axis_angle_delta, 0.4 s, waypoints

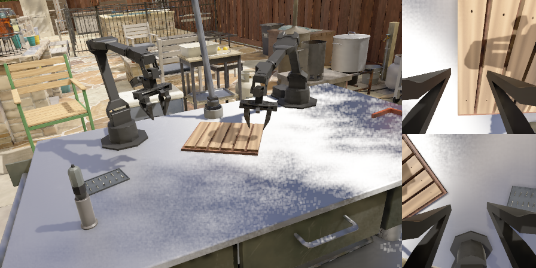R 330 -352 188, 7 3 -100, 42 -91 0, 54. L 359 45 63, -4 -7 -100, -59 -80 8, 54. Camera 1384 -551 574, -86 29 -41, 35 93 -8

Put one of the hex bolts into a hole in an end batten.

right position: 1.0 -1.3 -0.8; rotation: -0.60 0.77 -0.21 3.4; gripper: 2.1
left position: -0.3 1.3 0.7; rotation: 0.86 0.32 -0.39 0.5
